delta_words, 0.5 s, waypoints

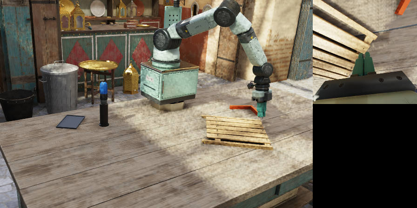R 548 579 1488, 9 99 -13, 83 0 56, 6. Camera 645, 2 35 94, 100 -4 0

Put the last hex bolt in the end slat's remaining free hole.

R down 9 close 6
